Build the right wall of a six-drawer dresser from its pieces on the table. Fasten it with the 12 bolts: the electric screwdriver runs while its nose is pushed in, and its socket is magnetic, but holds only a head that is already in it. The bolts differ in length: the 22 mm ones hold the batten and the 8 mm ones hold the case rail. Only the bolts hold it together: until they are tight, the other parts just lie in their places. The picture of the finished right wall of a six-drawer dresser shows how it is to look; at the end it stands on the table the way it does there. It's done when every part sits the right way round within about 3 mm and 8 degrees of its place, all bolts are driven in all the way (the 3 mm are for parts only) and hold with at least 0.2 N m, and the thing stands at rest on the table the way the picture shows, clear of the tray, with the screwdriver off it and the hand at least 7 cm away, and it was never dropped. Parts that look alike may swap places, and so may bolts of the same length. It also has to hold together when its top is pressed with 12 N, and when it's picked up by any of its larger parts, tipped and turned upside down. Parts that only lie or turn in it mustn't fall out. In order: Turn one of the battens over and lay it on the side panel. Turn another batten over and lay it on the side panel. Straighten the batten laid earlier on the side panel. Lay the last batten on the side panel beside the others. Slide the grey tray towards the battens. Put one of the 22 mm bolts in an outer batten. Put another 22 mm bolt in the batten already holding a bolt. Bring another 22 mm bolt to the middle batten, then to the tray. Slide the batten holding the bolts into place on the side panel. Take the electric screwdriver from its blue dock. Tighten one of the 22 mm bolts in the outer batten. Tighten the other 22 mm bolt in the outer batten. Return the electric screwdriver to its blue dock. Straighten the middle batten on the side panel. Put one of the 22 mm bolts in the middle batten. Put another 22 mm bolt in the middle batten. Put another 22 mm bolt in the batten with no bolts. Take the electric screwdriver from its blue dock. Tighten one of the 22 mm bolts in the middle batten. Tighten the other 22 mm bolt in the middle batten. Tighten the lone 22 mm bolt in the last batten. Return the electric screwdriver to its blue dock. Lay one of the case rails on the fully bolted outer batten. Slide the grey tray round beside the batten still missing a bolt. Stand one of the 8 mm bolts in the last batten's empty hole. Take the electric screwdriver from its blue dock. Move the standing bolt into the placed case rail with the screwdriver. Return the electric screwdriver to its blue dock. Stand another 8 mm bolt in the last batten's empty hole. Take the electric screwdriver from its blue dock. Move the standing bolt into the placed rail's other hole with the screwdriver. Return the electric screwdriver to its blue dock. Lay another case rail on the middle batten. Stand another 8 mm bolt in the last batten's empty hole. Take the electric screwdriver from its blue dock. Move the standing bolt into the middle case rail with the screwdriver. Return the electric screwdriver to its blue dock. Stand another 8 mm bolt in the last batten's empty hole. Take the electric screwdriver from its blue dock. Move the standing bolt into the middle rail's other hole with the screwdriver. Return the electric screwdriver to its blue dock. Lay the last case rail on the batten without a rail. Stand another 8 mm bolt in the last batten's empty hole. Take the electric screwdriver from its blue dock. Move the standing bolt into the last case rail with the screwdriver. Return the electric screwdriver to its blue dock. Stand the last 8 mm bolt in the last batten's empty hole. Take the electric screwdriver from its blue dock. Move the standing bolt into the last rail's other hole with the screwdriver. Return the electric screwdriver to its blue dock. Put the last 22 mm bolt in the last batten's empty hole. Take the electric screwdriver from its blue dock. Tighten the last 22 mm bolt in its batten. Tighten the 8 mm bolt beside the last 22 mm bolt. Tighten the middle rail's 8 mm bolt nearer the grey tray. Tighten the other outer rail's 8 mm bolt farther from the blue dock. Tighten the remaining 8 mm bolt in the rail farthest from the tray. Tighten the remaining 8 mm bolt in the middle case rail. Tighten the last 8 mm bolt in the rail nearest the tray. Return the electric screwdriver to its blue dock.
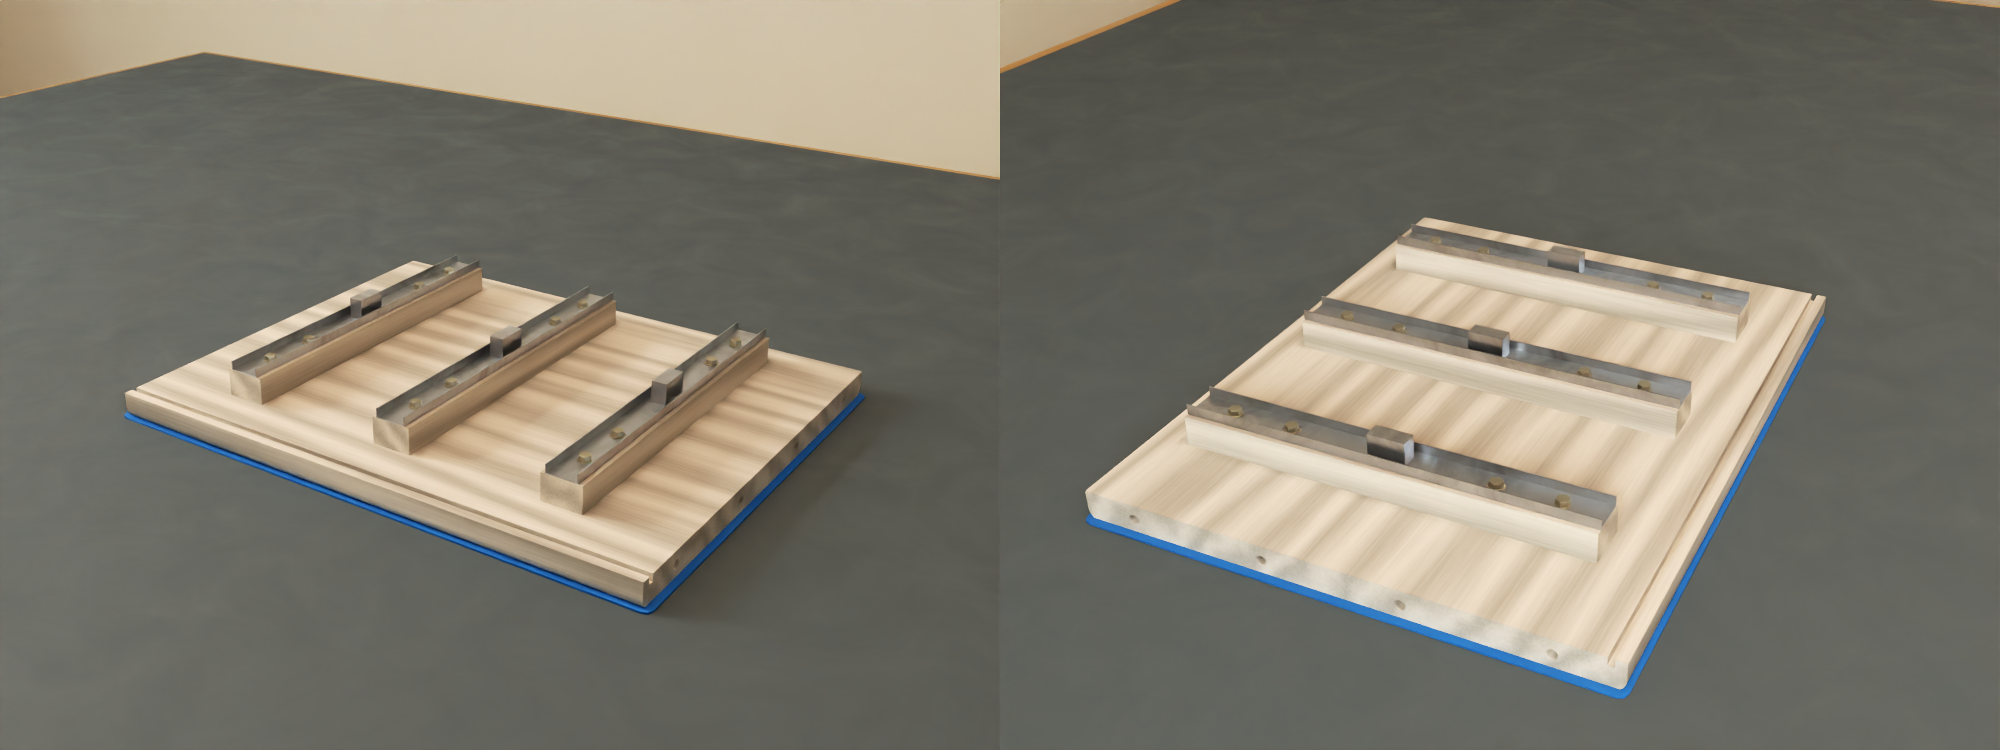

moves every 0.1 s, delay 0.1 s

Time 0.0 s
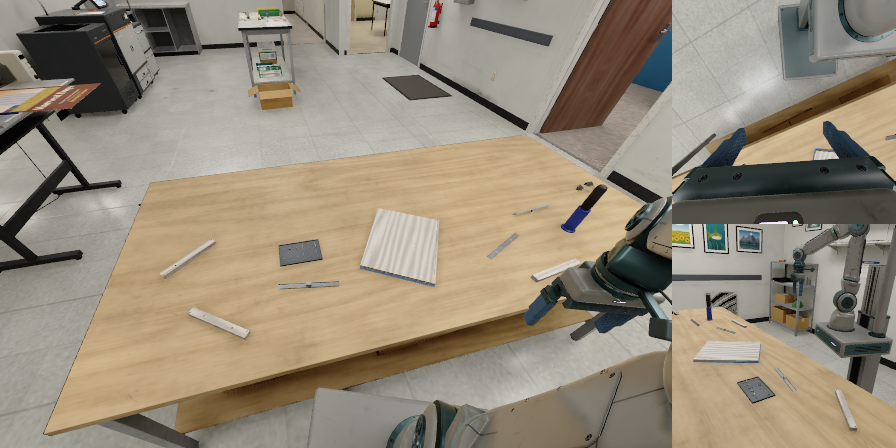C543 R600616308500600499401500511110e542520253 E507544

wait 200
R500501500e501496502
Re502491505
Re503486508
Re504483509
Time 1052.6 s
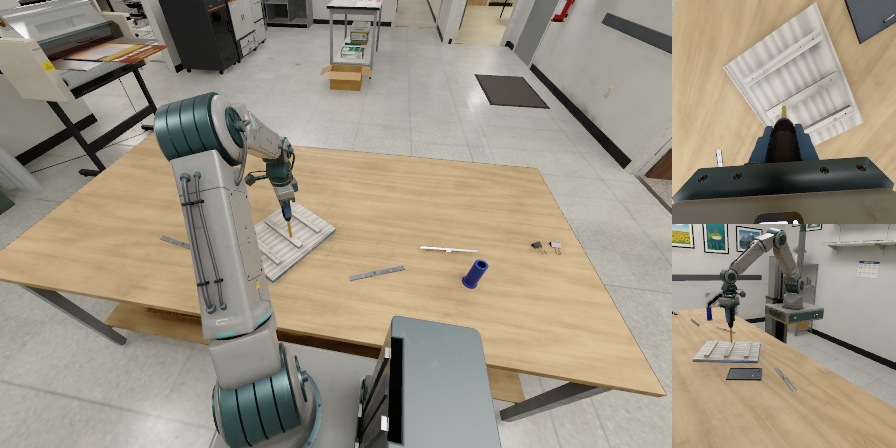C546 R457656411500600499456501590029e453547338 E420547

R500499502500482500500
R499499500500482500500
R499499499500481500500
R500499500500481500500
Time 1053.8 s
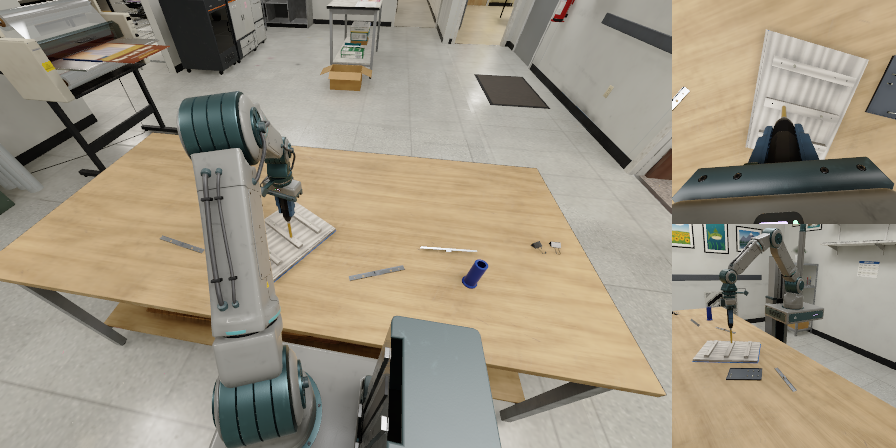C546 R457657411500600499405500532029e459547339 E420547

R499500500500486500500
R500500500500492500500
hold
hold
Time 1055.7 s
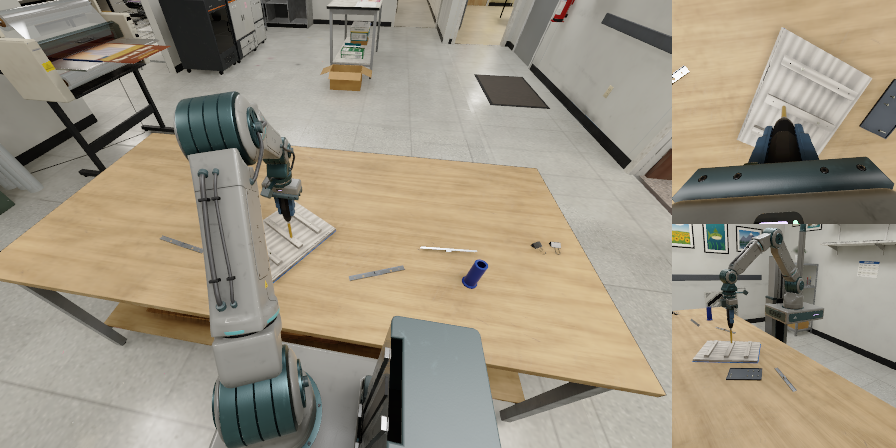C546 R457657411500600499402501519029e458547339 E420547

hold
hold
R500503499
R500504500500501500500
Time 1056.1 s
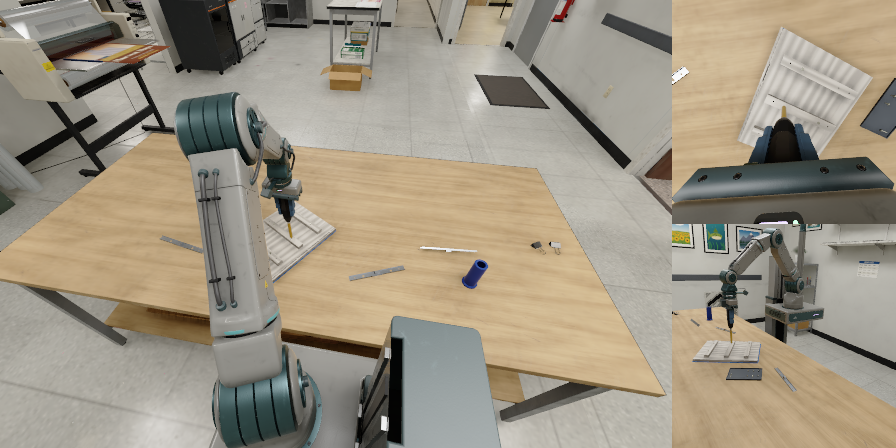C546 R457657411500600499402501520029e458547340 E420547

hold
hold
R500504499
R500504499500501500500
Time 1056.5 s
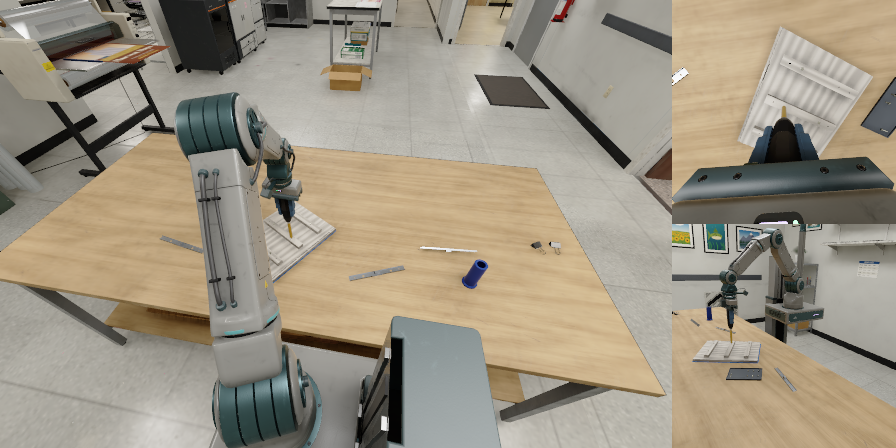C546 R457657411500600499402501521029e458547340 E420547

hold
hold
hold
R500504500
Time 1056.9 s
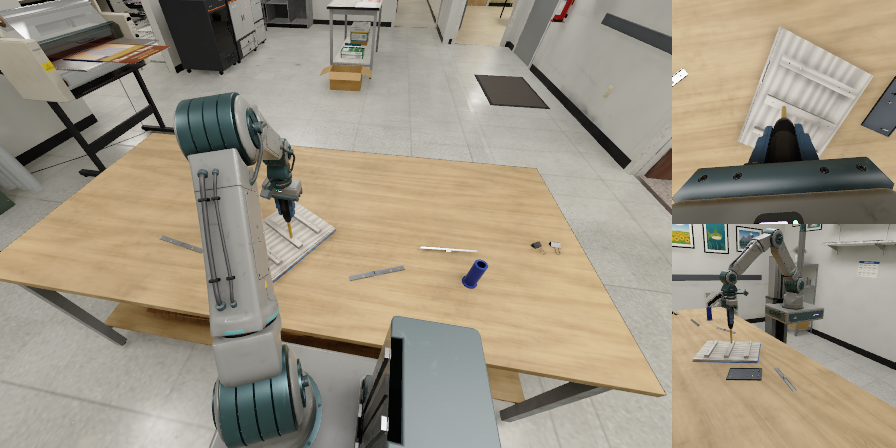C546 R457658411500600499402501522029e457547340 E420547

R500504500500501500500
hold
hold
R500504500500501500500
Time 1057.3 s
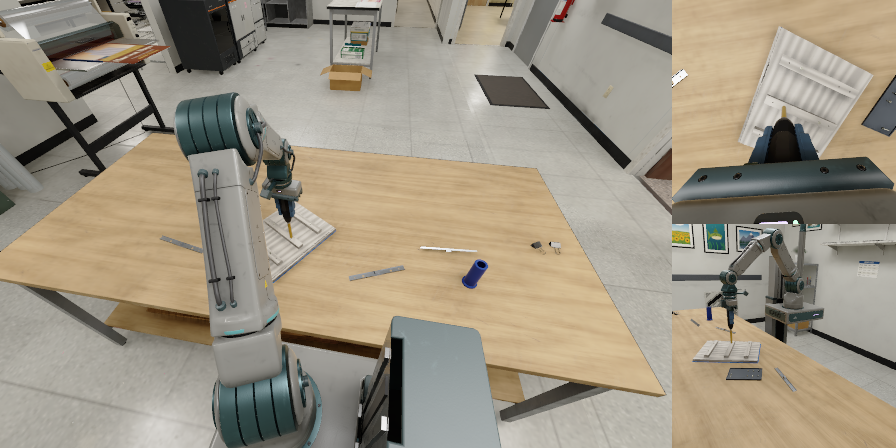C546 R457658411500600499403501523029e457547340 E420547

hold
hold
R500504500
R500504500500501500500
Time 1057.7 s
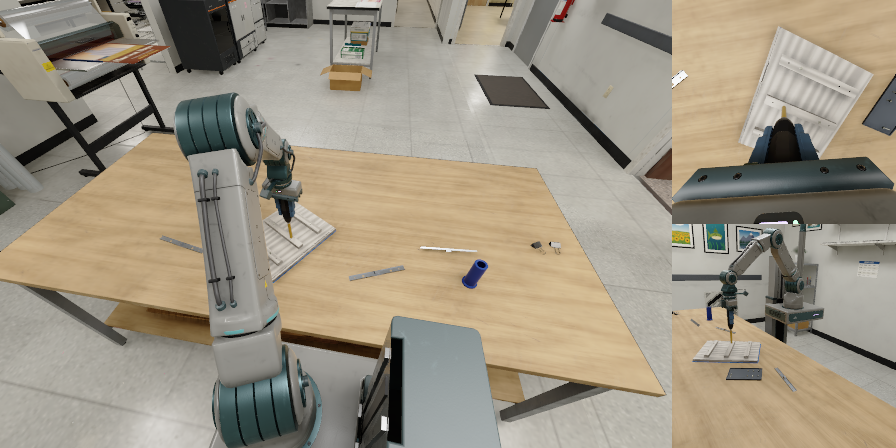C546 R457658411500600499403501523029e457548340 E420547

hold
R500504500
hold
R500504500500501501500
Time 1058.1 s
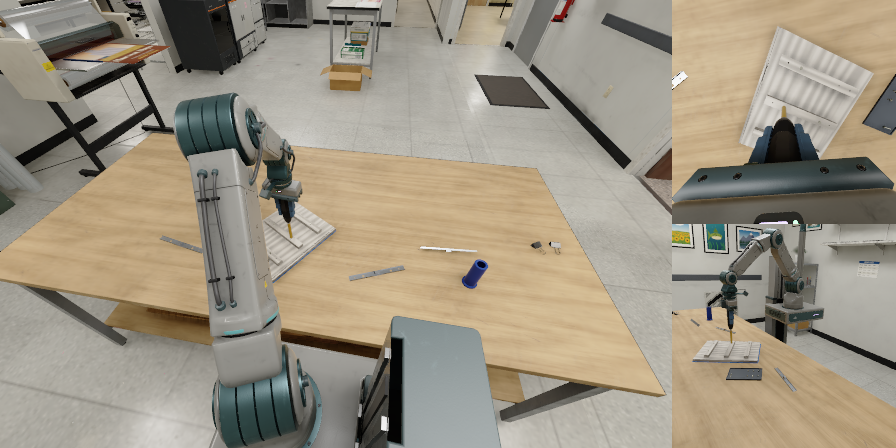C546 R457658411500600499403501524029e457548340 E420547

hold
R500505500500501500500
hold
hold
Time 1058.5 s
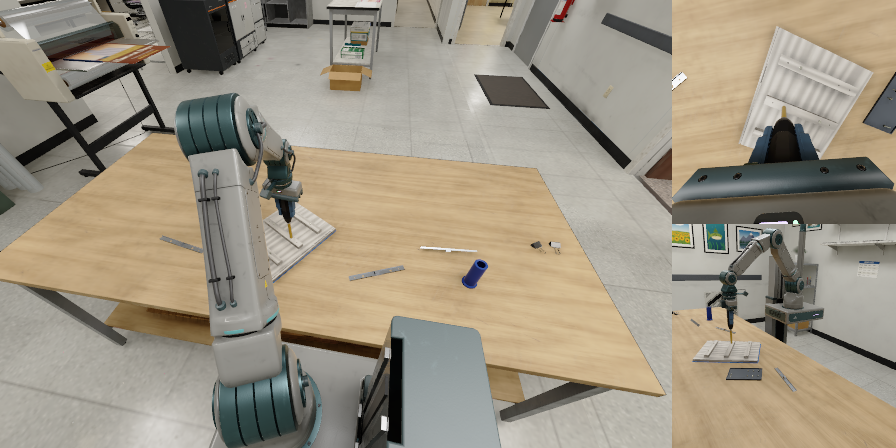C546 R457658411500600499403501525029e457548340 E420547

hold
R500504500500501500500
hold
hold
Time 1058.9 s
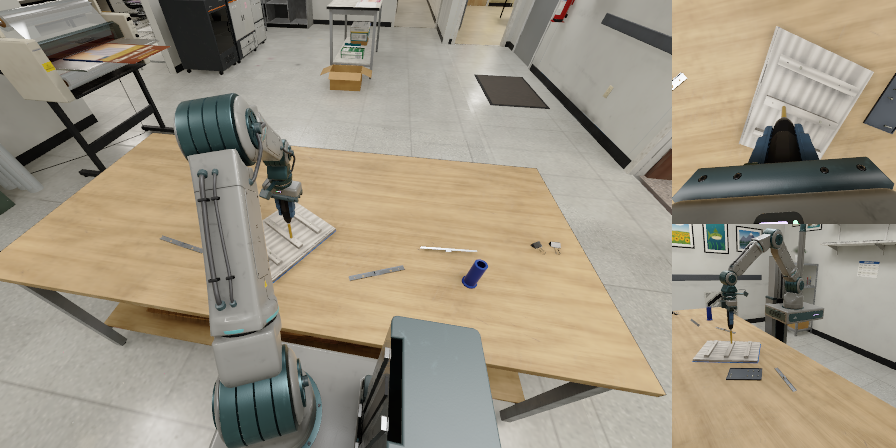C546 R457658411500600499403501526029e457548340 E420547

R500504500500501501500
hold
hold
hold
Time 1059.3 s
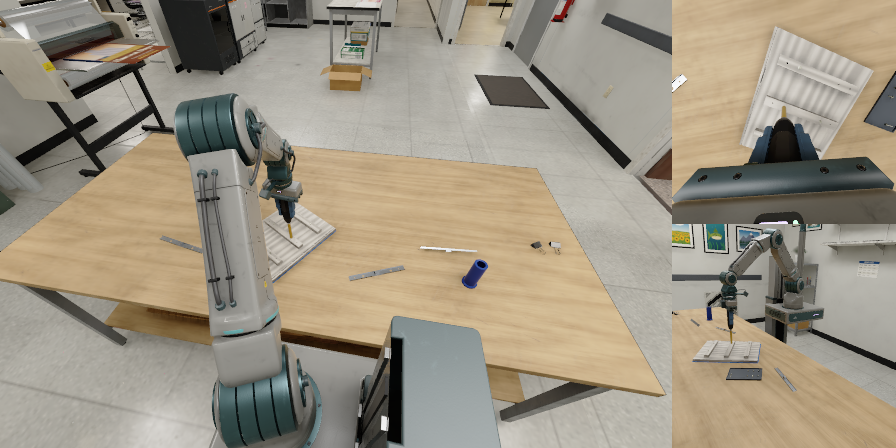C546 R457658411500600499404500527029e457548340 E420547

R500505499500501500500
hold
R500504500
hold
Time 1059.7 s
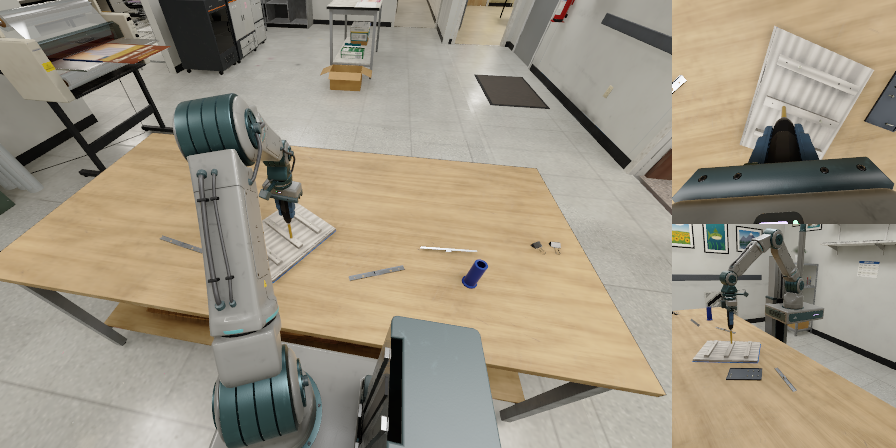C546 R457659411500600499404500528029e457548340 E420547

R500504500500501500500
hold
hold
R500505500
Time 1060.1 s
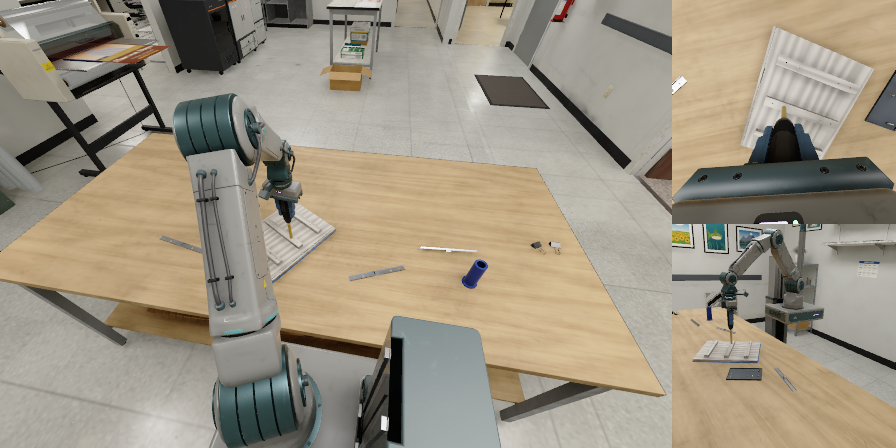C546 R457659411500600499404501529029e457548340 E420547

hold
R500504500500501500500
hold
R500504500
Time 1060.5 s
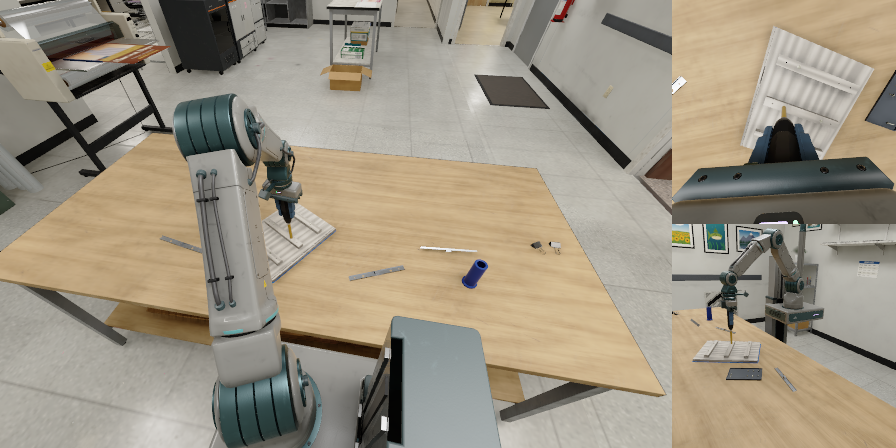C546 R457659411500600499404501529029e456548340 E420547

R500505500500501501500
hold
hold
hold
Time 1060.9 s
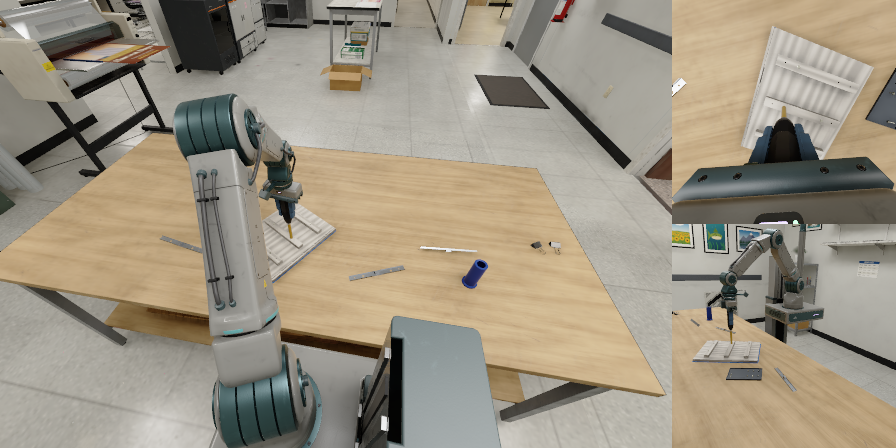C546 R457659411500600499405500530029e457548340 E420547

R499504500500501500500
hold
hold
R500505500
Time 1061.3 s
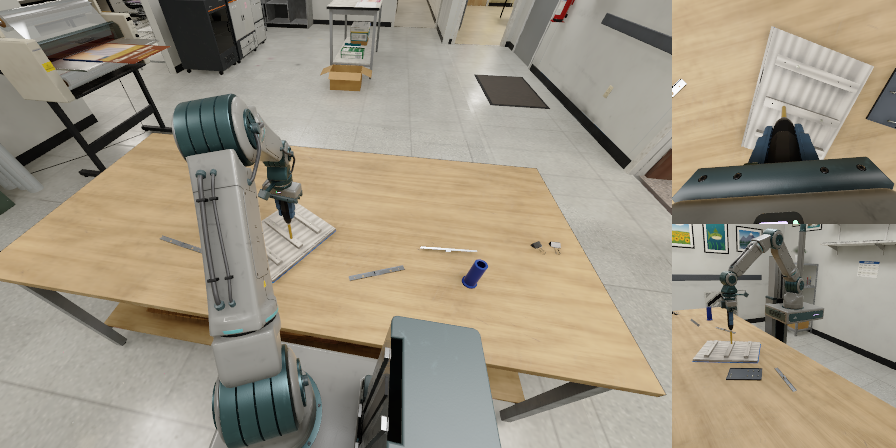C546 R457659411500600499405501531029e456548340 E420547

R500505500500501501500
R500504500
hold
R500500500500500500500
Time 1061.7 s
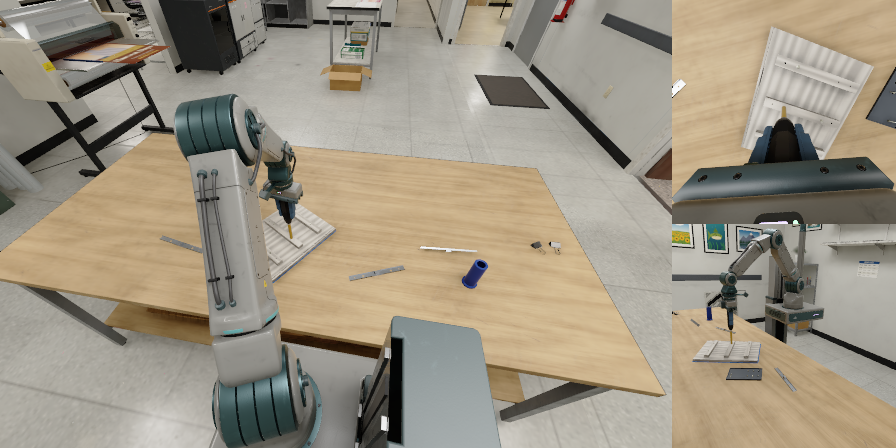C546 R457659411500600499405500531029e457548341 E420547

hold
R500501500
hold
hold
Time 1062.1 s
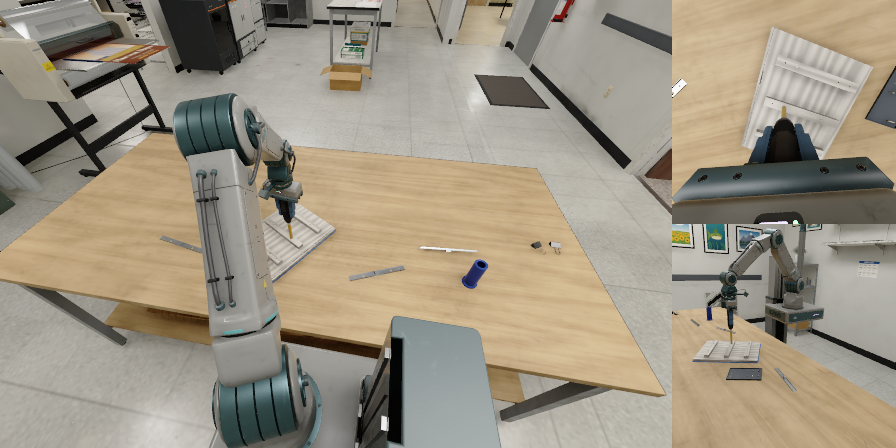C546 R457659411500600499405500531029e457548340 E420547

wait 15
R500500500
R500496500
R499491501
R497486503
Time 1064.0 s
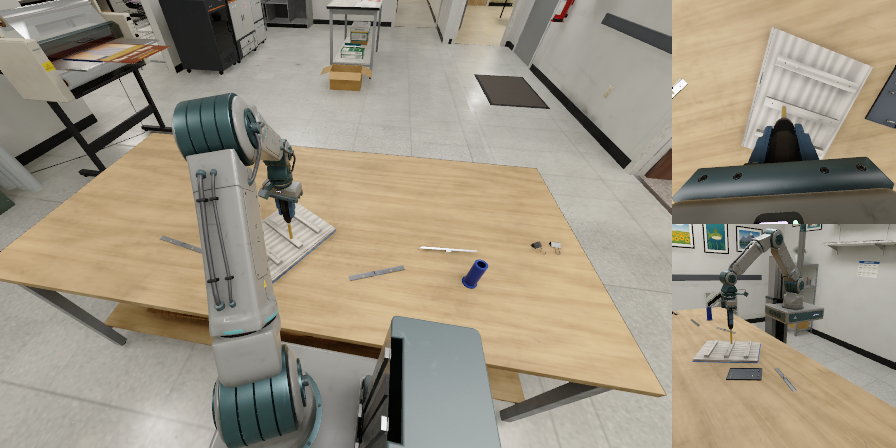C546 R457658411500600499405500531029e457547339 E420547

R492484509
R487488515
R480493523
R474497528
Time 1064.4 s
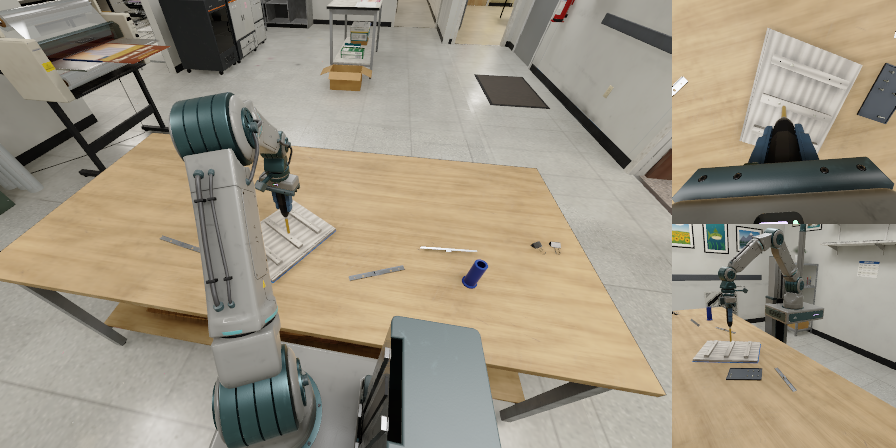C546 R453653415500600499405500531029e455549341 E420547

R472499531
R474500530
R480502524
R485504516
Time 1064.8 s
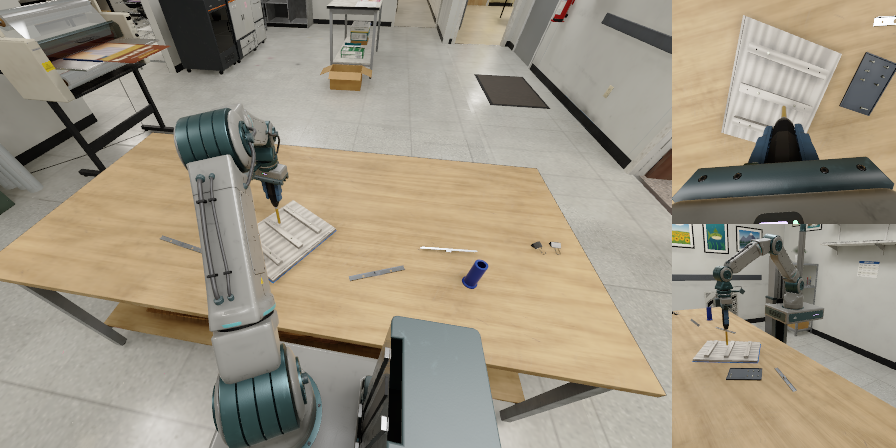C546 R443653427500600498405501531029e450559348 E420547

R492504508
R497503503
hold
hold
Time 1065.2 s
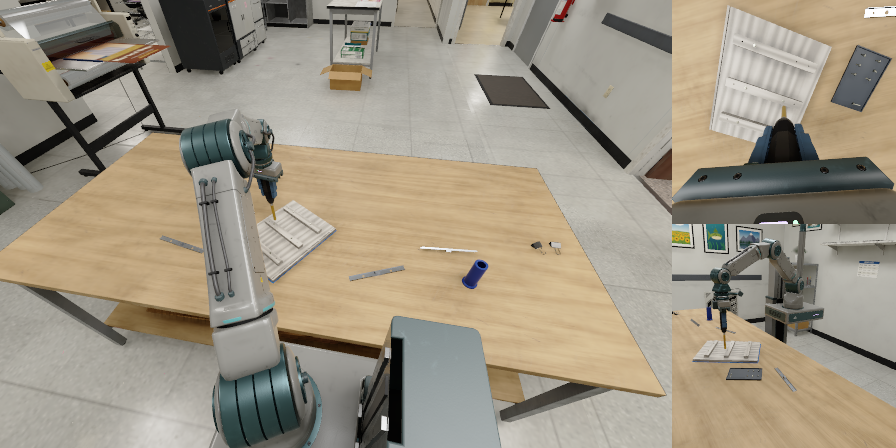C546 R439655430500600499405500531029e449562350 E420547

hold
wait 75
R499500498
R499500497
R498500495
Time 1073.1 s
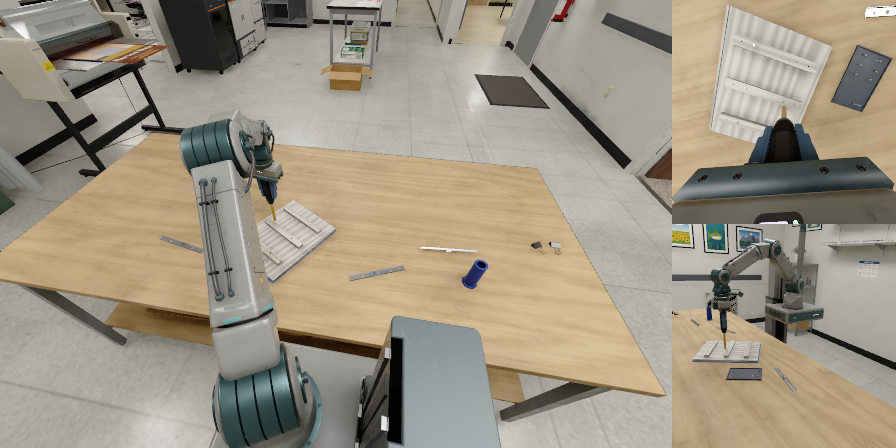C546 R439655430500600499405500531029e449562349 E420547

R498499495
R499499495
R499499495
R499500496
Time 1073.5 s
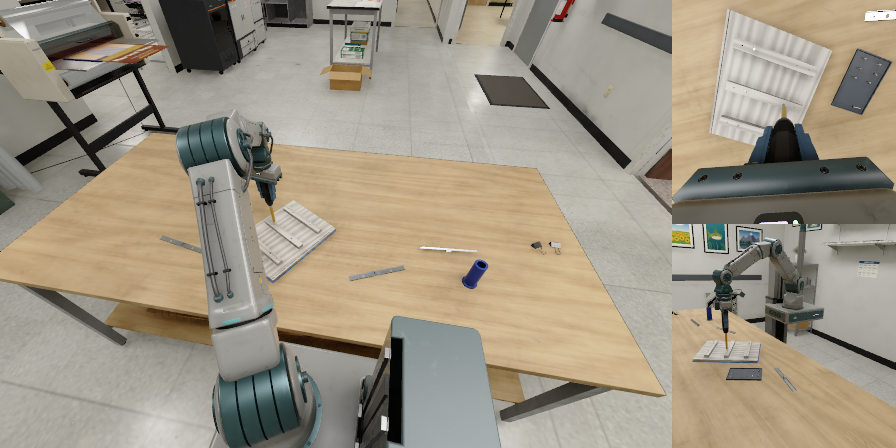C546 R439655428500600499405500531029e449560348 E420547

R499501498
hold
R500501499
R500501499
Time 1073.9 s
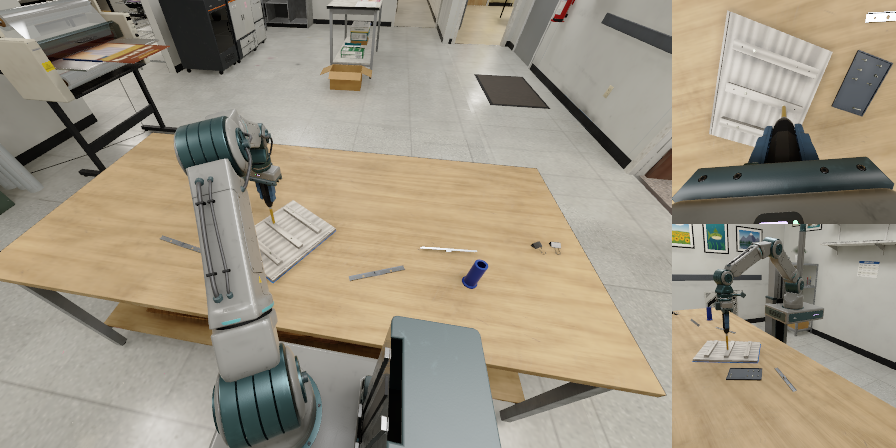C546 R439656427500600499405500531029e448560348 E420547

R500501499
R500501500
R500499500
hold
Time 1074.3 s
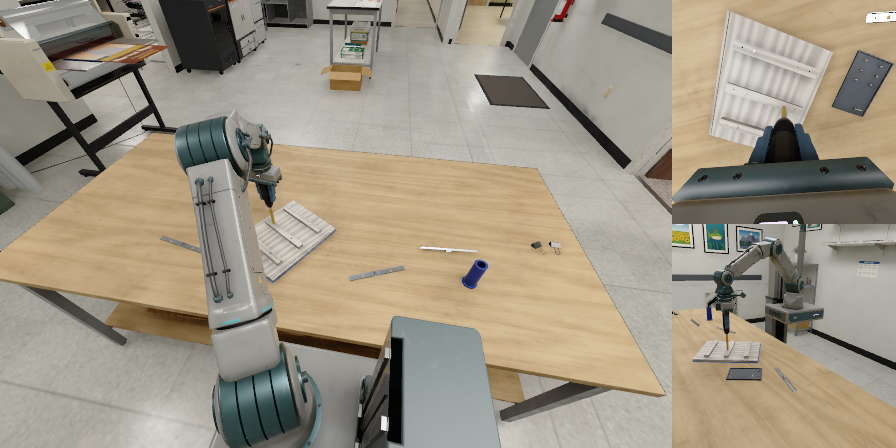C546 R439656427500600499405500531029e448560348 E420547

hold
hold
hold
hold
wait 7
